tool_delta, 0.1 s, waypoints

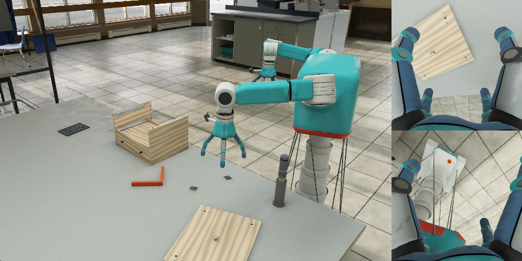R 371 568 1697, -1 100 0, 67 0 74, 123, tips 0 -68 123, 96 0 109, 0 68 123, -96 0 109. L 93 567 1009, 0 100 0, 11 0 99, 126, tips 0 70 123, 69 0 123, 0 -70 123, -69 0 123. Base. Camera 1588, 0 43 90, 100 0 0

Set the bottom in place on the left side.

R500480501500500492501t500499500i500500500m500500500r500500499 L462470502500500500499t500500501i500500500m500499500r500500500 B573504577
